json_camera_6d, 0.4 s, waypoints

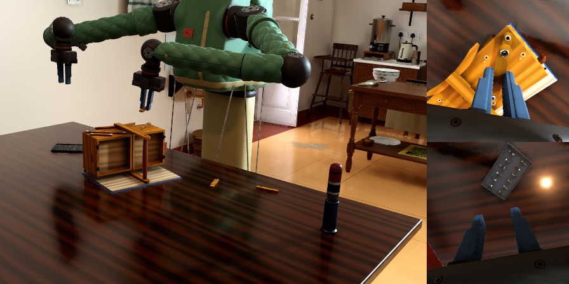R -602 -249 2059, -5 96 27, 79 20 -57, 34. L -251 -133 1885, -18 91 36, 94 27 -22, 13. Camera 631, 5 -96 -27
{"right": {"position": [-0.602, -0.249, 2.059], "rotation": [0.606, -0.185, 0.774, 0.794, 0.199, -0.575], "gripper": 0.034}, "left": {"position": [-0.251, -0.133, 1.885], "rotation": [0.299, -0.300, 0.906, 0.937, 0.272, -0.219], "gripper": 0.013}}

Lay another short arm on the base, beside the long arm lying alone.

{"right": {"position": [-0.602, -0.249, 2.059], "rotation": [0.605, -0.185, 0.774, 0.795, 0.199, -0.574], "gripper": 0.034}, "left": {"position": [-0.228, -0.083, 1.879], "rotation": [0.258, -0.250, 0.933, 0.965, 0.122, -0.234], "gripper": 0.000}}
